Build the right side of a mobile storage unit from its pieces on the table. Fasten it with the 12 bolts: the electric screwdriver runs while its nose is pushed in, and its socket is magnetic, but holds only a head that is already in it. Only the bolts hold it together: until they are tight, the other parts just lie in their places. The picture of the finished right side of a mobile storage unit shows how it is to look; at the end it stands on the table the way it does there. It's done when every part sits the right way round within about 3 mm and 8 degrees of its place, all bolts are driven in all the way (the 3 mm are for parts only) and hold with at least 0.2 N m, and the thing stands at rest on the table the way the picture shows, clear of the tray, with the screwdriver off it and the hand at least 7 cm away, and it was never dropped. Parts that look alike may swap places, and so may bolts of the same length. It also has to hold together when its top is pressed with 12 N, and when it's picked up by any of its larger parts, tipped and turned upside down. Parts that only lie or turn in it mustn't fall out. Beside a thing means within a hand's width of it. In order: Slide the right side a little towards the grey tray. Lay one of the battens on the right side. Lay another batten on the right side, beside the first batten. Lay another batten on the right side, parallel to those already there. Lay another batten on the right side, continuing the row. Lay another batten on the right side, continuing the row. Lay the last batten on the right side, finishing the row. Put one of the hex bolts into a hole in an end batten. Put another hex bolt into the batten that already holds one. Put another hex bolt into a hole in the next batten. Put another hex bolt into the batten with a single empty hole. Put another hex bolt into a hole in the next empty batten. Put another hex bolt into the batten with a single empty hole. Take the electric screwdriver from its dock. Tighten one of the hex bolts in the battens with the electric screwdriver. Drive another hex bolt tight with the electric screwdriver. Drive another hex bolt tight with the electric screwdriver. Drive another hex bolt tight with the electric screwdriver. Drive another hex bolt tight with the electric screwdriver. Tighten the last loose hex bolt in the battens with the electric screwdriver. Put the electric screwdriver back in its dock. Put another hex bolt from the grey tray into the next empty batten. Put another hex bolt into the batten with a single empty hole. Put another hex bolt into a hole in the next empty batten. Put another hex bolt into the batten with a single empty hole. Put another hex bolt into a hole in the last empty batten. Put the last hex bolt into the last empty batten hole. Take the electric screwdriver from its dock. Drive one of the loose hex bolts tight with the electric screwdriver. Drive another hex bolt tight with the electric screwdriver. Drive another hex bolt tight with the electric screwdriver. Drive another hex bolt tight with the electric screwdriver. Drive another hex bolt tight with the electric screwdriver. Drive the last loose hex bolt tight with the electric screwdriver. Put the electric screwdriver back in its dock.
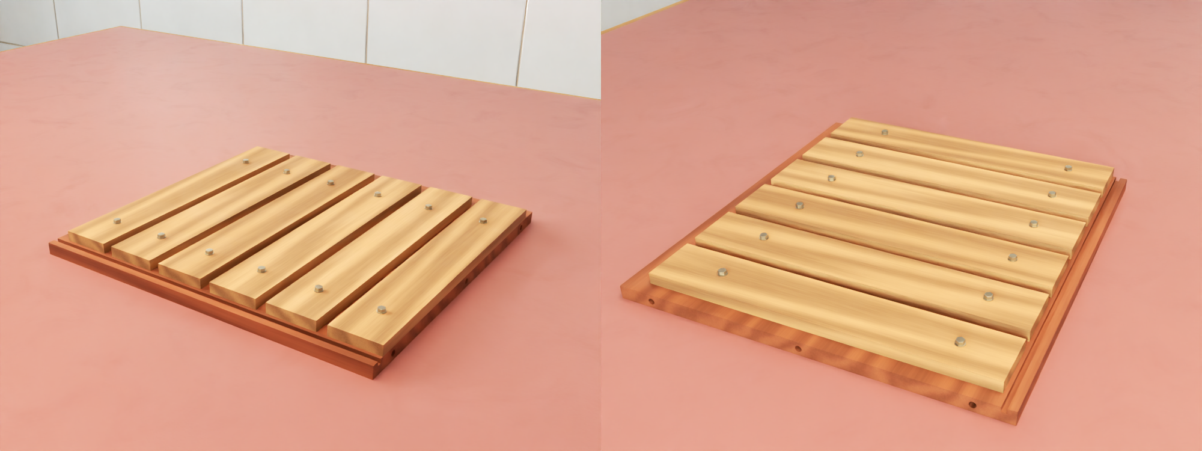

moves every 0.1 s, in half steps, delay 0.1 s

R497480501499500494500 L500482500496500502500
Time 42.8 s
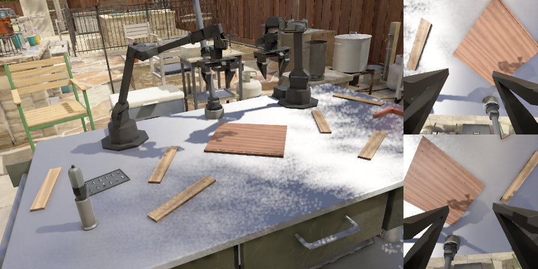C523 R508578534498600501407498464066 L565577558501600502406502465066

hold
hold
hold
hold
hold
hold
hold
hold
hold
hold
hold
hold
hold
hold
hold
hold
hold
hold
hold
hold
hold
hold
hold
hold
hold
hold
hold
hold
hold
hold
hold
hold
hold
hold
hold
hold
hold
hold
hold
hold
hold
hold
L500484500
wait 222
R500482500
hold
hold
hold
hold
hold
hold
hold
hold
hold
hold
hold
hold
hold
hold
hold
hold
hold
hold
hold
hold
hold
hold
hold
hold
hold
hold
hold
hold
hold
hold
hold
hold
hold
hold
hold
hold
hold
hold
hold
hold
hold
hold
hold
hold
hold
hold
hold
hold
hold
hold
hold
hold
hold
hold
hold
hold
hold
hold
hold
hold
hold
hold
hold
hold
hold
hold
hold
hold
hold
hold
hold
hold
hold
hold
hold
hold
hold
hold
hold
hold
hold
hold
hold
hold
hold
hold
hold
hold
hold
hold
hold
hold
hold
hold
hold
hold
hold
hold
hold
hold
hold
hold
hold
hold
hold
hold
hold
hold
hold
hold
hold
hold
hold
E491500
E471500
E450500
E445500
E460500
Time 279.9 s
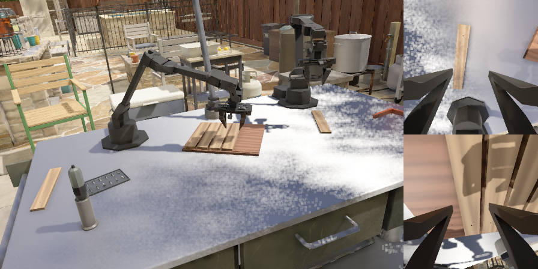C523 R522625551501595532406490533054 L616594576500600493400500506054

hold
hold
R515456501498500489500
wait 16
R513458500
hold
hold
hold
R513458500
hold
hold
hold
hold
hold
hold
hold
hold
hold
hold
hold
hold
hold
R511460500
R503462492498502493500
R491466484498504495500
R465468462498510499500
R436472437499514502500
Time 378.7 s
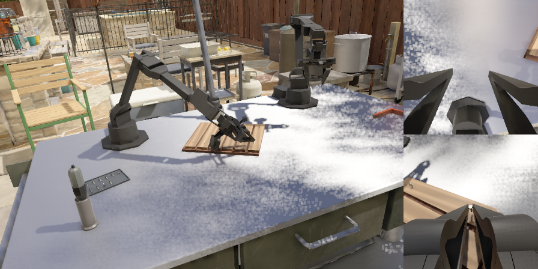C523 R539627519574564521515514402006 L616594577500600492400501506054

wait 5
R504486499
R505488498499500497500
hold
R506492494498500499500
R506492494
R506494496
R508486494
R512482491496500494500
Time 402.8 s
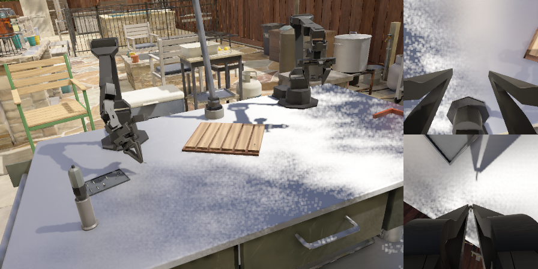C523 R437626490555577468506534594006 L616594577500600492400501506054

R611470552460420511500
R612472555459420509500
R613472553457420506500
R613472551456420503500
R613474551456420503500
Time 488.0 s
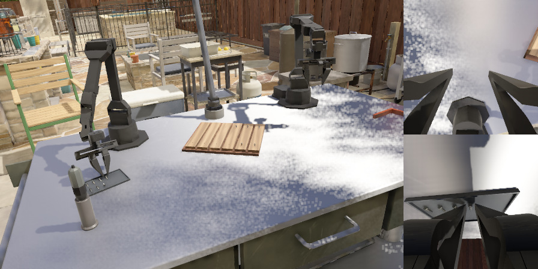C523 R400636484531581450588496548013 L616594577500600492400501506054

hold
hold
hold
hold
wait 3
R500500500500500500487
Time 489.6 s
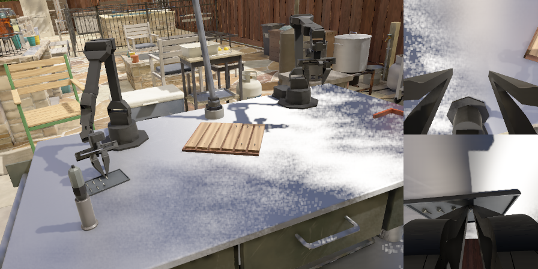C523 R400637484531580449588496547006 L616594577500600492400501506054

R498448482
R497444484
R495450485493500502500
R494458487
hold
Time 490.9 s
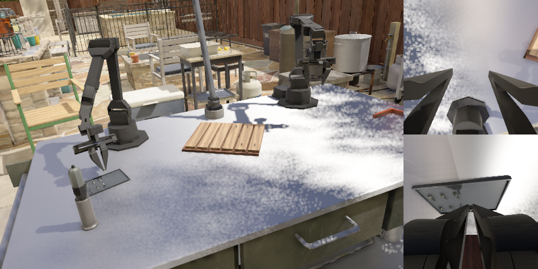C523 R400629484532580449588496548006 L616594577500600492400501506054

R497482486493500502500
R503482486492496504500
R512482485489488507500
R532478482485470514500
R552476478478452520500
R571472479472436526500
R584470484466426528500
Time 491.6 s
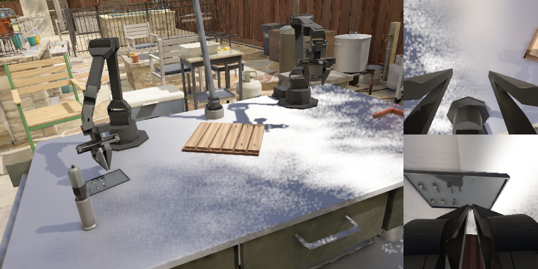C523 R405629484534580450578505562006 L616594577500600492400501506054

R592468493465422528500
R595468502463422527500
R595468508461422526500
R597468514459420526500
R598470516459420526500
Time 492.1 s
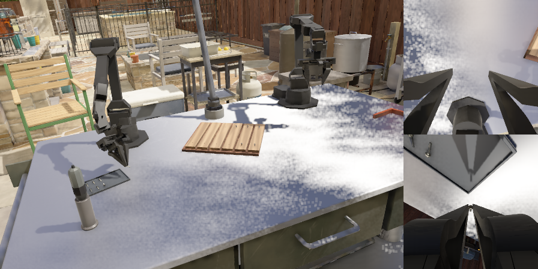C523 R423626485545577455532533589006 L616594577500600492400501506054

R598472516458422523500
R598472516457422521500
R599470514455422520500
R601472515455422518500
R602476517455422518500
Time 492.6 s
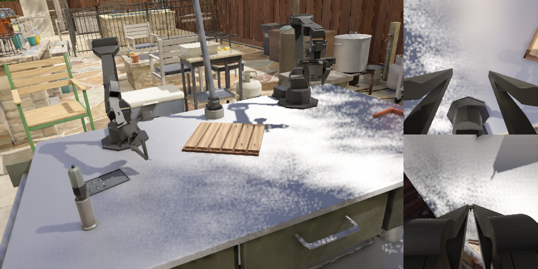C523 R441623490555575463475557578006 L616594577500600492400501506054

R600480523456422516500
R599480527455422514500
R600480529453422513500
R601480532452424510500
R602482535450424508500
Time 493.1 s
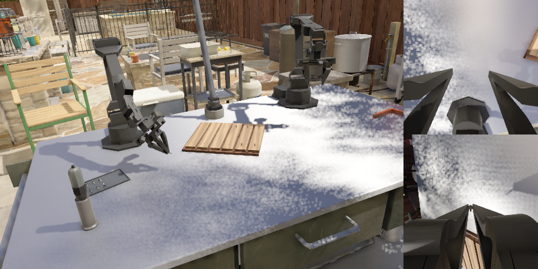C523 R460622497564573475435568534006 L616594577500600492400501506054

R600482536449424505500
R598482535449424505500
R598482535448426503500
R598482535446426502500
R598482535445426499500
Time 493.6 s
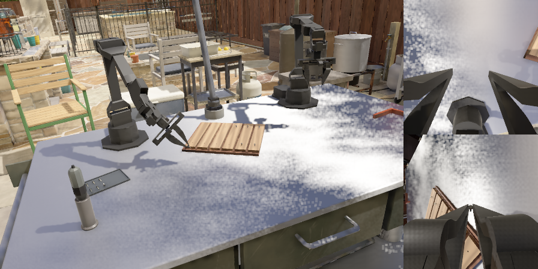C523 R478622506570571487429565472006 L616594577500600492400501506054

R597484537445426499500
R595484538444428497500
R594484540443428494500
R594484540443430492500
R592486539442430490500
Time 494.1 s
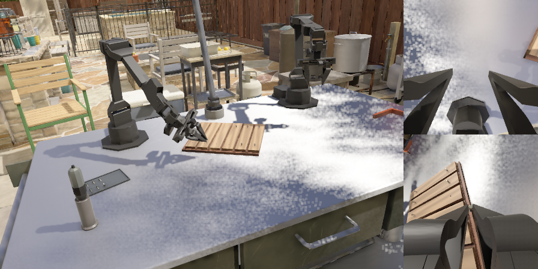C523 R495622514573569498458543420006 L616594577500600492400501506054

R591486541443432488500
R588486540443434488500
R585488537447440487500
R571496527457454489500
R557506518470468489500
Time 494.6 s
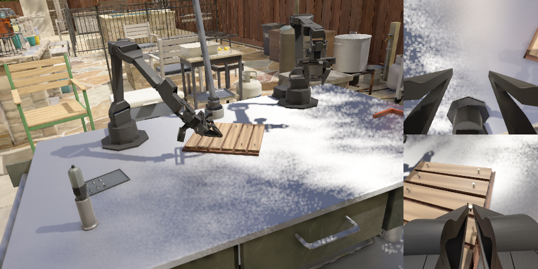C523 R510622523575566507502509400006 L616594577500600492400501506054

R535514508481482493500
R520516503491492495500
R511510500
hold
R506496500499500497500
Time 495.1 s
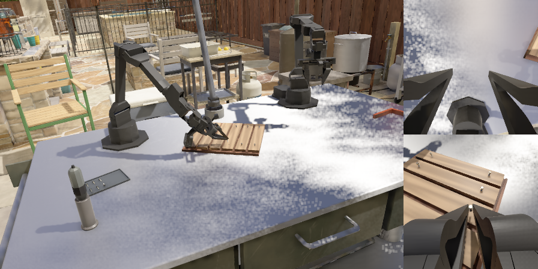C523 R514627525575565509513499401006 L616594577500600492400501506054

hold
hold
hold
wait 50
R506488500
R510486497
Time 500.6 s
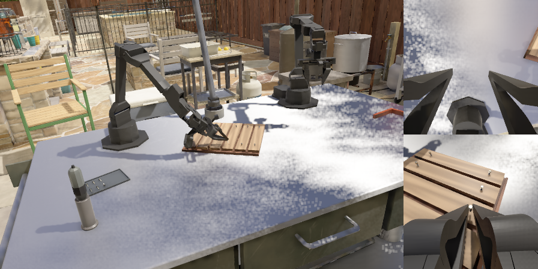C523 R514628525575565509513499401006 L616594577500600492400501506054

R513484494498498495500
R515486495
R517488493
R512494496499500496500
R508498496
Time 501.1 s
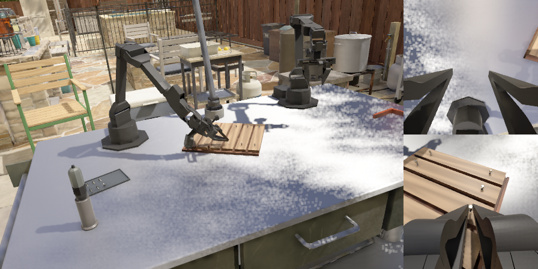C523 R514629525575566510514499401006 L616594577500600492400501506054

R510492495
R513488494498500495500
R513486494
R515486495
hold
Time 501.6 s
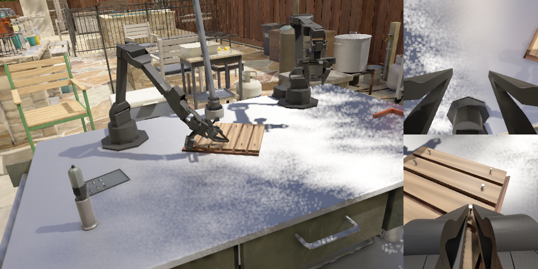C523 R515630525575565510513499401006 L616594577500600492400501506054

R515486495
hold
R515486495498498495500
hold
R515484495
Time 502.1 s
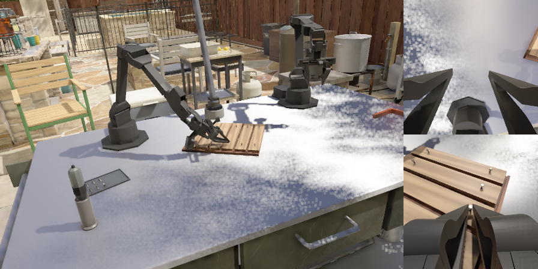C523 R515630525575565510513500401006 L616594577500600492400501506054

hold
hold
hold
hold
hold
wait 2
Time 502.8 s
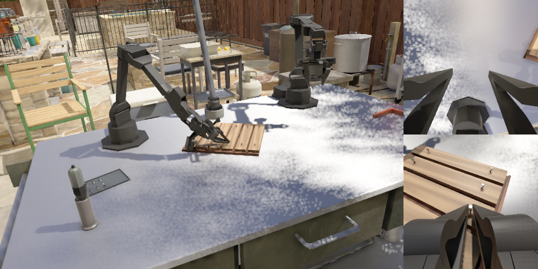C523 R515631525575565510514500401006 L616594577500600492400501506054

hold
hold
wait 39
R513482494498500495514
R513482494498500495507
hold
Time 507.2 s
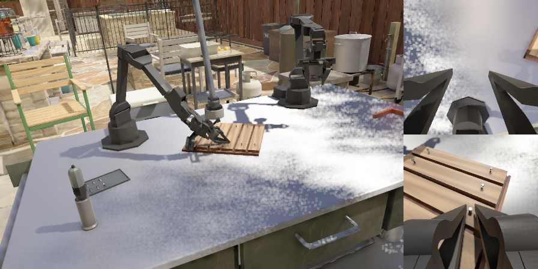C523 R515631525575565510514500401017 L616594577500600492400501506054

hold
R513480494
R510476495
R505468493
R497456490
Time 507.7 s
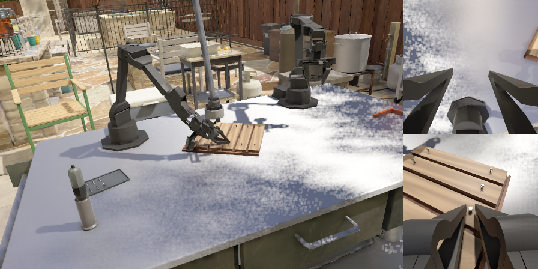C523 R515631525575565510514500401013 L616594577500600492400501506054

R482442485498504493540
R456434476500508494540
R425436467503514497538
R400442458505520498500
R386444451505524498500
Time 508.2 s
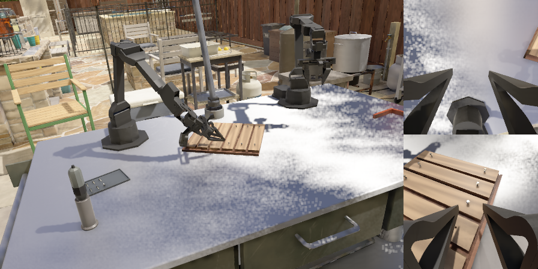C523 R508625522575565509510502401041 L616594577500600492400501506054

R376448449505528498500
R371452450506532496500
R369454451504534495500
R369454451504536495500
R369452451502538494500
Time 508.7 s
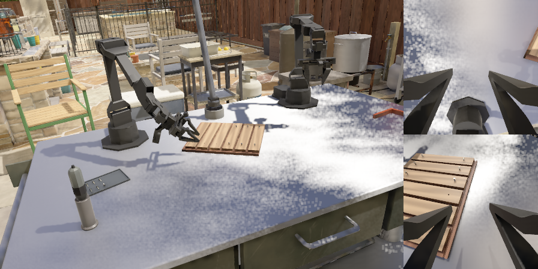C523 R483618512576565497490507401056 L616594577500600492400501506054

R371450450500538494500
R375448447500540494500
R379448442500540494500
R381448434498540495500
R382448426497538497500
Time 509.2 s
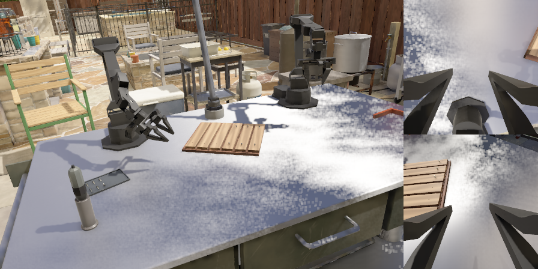C523 R458609501574563478464509407056 L616594577500600492400501506054

R387450413499536497500
R393448400498534499500
R397446389498530499500
R403454387500524500500
R405458381500520500500
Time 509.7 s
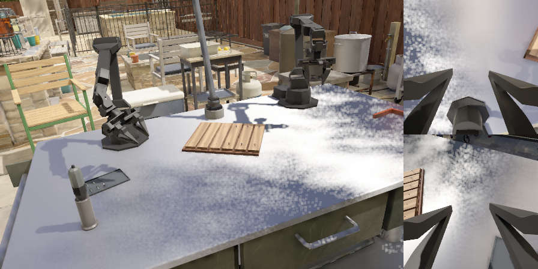C523 R437603485568563462444511418056 L616594577500600492400501506054

R408460378499518502500
R410460377499514504500
R415460376499512504500
R414460378496510505500
R414462378494510504500
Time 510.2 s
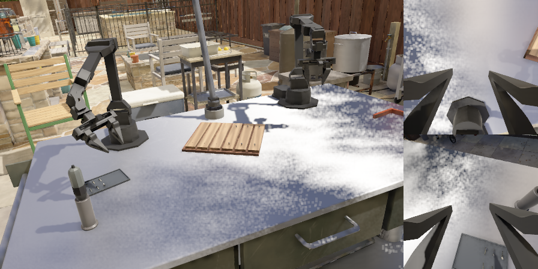C523 R420598462562565457435513425056 L616594577500600492400501506054

R412462377492510506500
R412464377491508507500
R413466382489508507500
R424472392489506507500
R448480407489506507500
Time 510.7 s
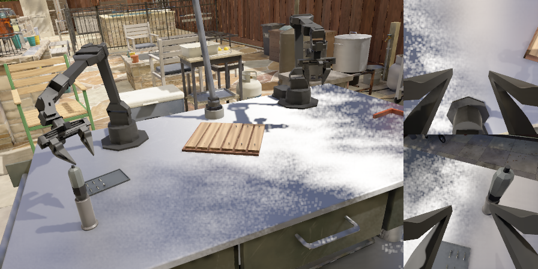C523 R404594440558567453431508428056 L616594577500600492400501506054

R474490425
R497498444
R511500457492500504500
R517496470
R516490480
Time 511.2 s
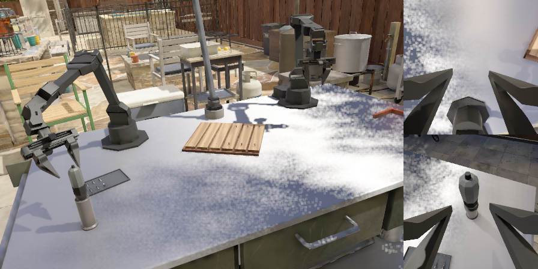C523 R399597428555567450429505429056 L616594577500600492400501506054

hold
hold
hold
R501476490494500500500
hold
hold
R503476492
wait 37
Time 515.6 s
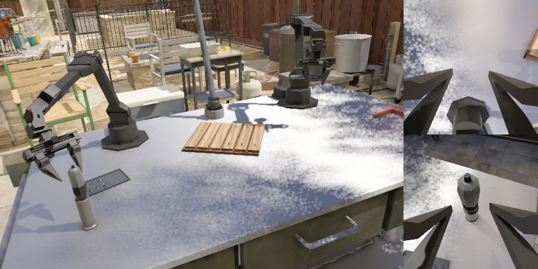C523 R400599427555567450430505429056 L616594577500600492400501506054

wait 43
R503476492
R505478491
R511486487
R518496481
R526506475
R532514471
R532514469
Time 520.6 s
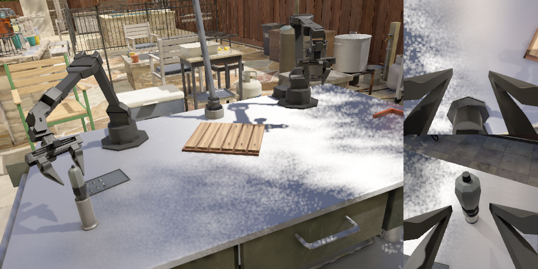C523 R402602425554567450429505430056 L616594577500600492400501506054

R530510470
R523502472
R517494476
R512486479
R509482482
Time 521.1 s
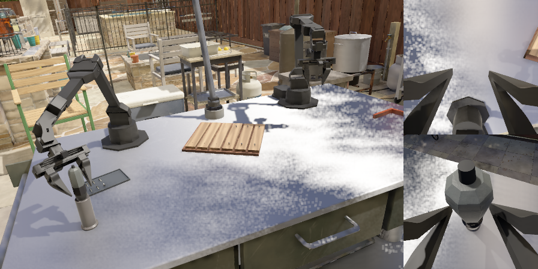C523 R407608422555568450429505429056 L616594577500600492400501506054

hold
R507476487
R506474489494500500500
R506474489
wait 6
R503474491494500500460
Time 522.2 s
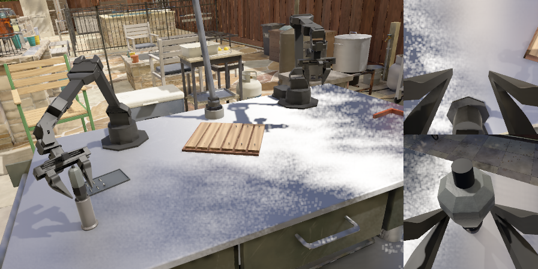C523 R407609421555567450429505429056 L616594577500600492400501506054

R503474491494500500460
R503474491494500500460
R503474491494500500460
R503474491494500500464
hold
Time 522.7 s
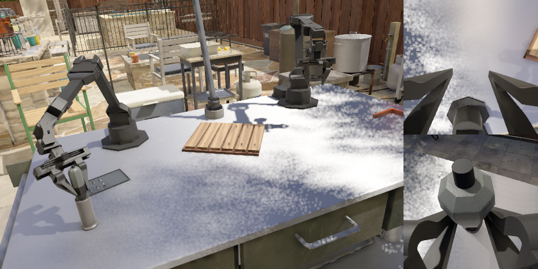C523 R407609421555567450429505429031 L616594577500600492400501506054

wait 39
R503472491 L496490494497502501460
R505464491492500499500 L488492487499508504460
R505452491 L471496475499522508460
R505434491490500499500 L442500454500540517460
R505412491 L416506438501558526500
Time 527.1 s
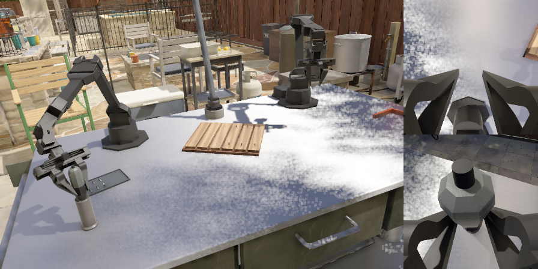C523 R407609421555567450430505429031 L615595576499600494400499509031

R505384491487500500500 L396514429501572534500
R505358493485500501500 L386518425498578540500
R506338496482498502500 L380520425495580543500
R511332500 L378522425492580546500
R518336504483496500500 L376524424489578549500
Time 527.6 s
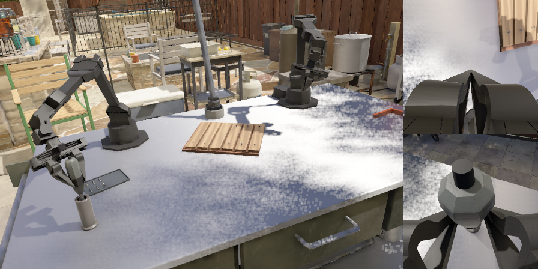C523 R407600421555568451430507429031 L597600565477597503418479553000

R534350512485494501500 L375528421484576552500
R558374521489490500500 L373530421480574555500
R588398534491488501500 L373534423476572555500
R616420544492484499500 L375536423471568558500
R634432552492480499500 L374538425466564558500
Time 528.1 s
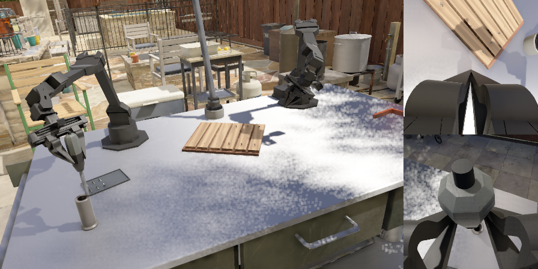C523 R413584423557568454432507427031 L574609550450585515467465588000

R644448560492478497500 L375536428461558561500
R645456565494478498500 L380538432459552560500
R641458568492480497500 L391540438459546555500
R638458571492480497500 L408540448464536547500
R636460572492478497500 L434536459473524535500
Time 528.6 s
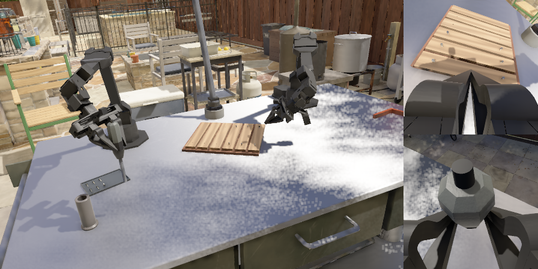C523 R439583433563569464443508418031 L552621538429566523517484597000

R632462575492478497500 L456528474481514523500
R629464578491478497500 L475520487489506513500
R628462582491478497500 L486510493
R625460583491476495500 L489500494
R624460587491476495500
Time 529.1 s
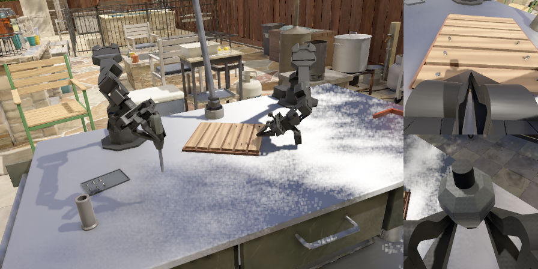C523 R465584447567569474457509410031 L545630533422558525529497596000

R621460588491476495500
R621462590493478495500
R620470592493476495500 L492486499
R619478594496476494500
R617484595496476494500
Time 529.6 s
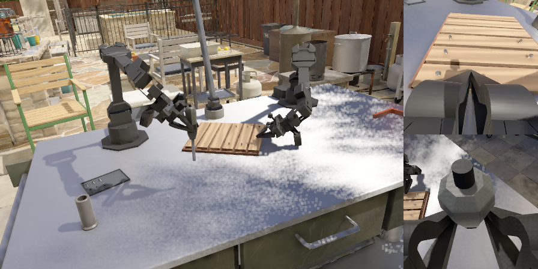C523 R489586463570570486472509404031 L545631533422558524528498596000

R617490595498476495500
R615492594496476494500
R615490594496476494500
R615482594494478492500
R614480596493478491500
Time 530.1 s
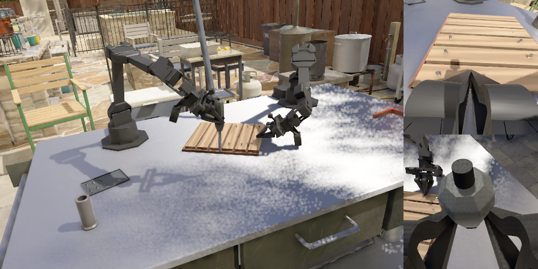C523 R510589482572570499490509401031 L545631533422558524528498596000

R613482600493478491500
R610484603493478491500
R605484605495478490500
R598484605495480490500
R592484599496482488500
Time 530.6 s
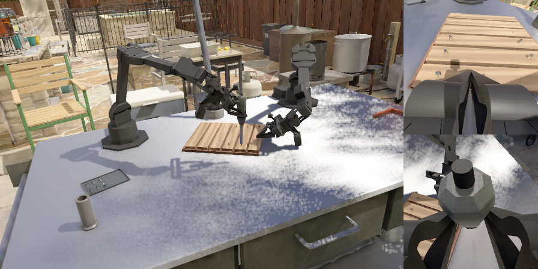C523 R531593503572569509505508400031 L545631533422558524528498596000

R580488586496486488500
R559494566495488490500
R538496543
R520488520
R509482505
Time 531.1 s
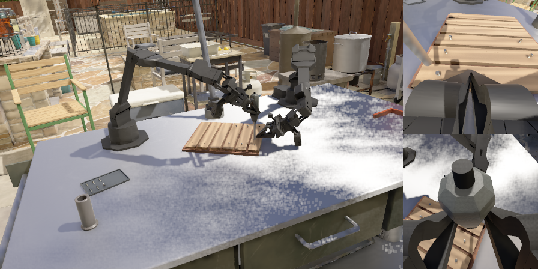C523 R543598520571568517516507402031 L545631533422558524528498596000

hold
hold
hold
hold
hold
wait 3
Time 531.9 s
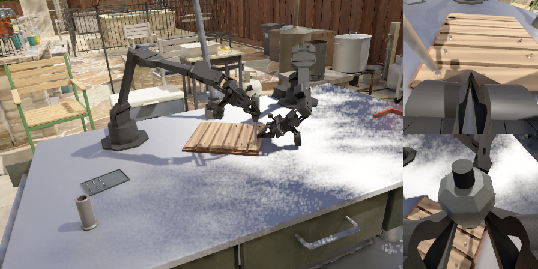C523 R544599520571568516517506402031 L545631533422558524528498596000

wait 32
R504468499
R504464499497500490500
R504460499
R503456499495500490500
R503456499495502490500
R501458498
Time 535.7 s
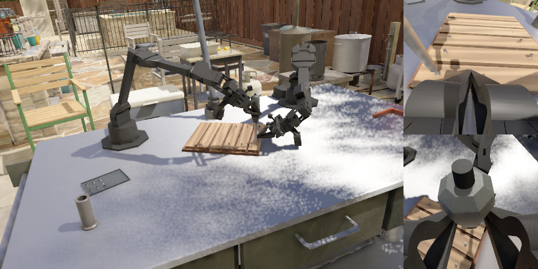C523 R544599520572568517517506402031 L545632533422558525528498596000

R501460498
R500460500
R502460501
R502460501
R503462499495502490500
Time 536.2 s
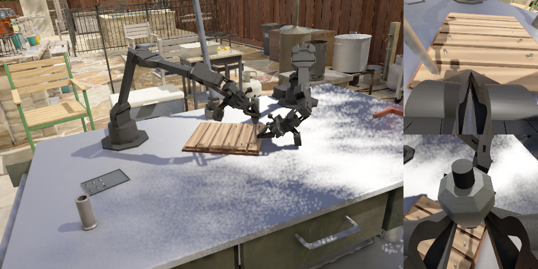C523 R544601520572568516516506402031 L545632533422558525528498596000

R500464500
R500466500494500492500
R502462501
R502460501
hold
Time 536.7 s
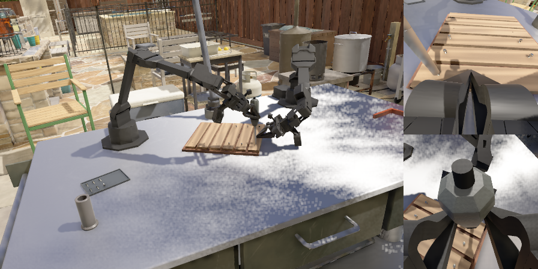C523 R543603520572568515516505401031 L545632533422558525528498596000

hold
hold
hold
hold
hold
